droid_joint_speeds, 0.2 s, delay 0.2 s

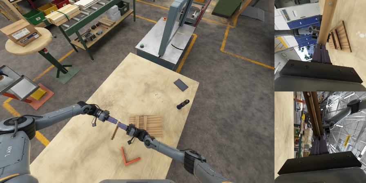R joints 8 15 -76 69 17 46 87, 301 140 167, 37 89 26, -46 -7 89, 5. L joints 59 50 -111 82 -30 60 80, 322 169 184, -38 -88 -27, 46 7 -89, 6. Torso joints 577. Base. Head 0 64. Camera 222 0 929, 44 0 -90, 0 -100 0

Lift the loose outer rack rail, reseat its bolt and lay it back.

[0.00, 0.00, 0.00, 0.00, 0.00, 0.00, 0.00, 1.00, 0.00, 0.00, 0.00, 0.00, 0.00, 0.00, 0.00, 1.00, 0.000, 0.000, 0.000, 0.00, 0.00, 0.00]
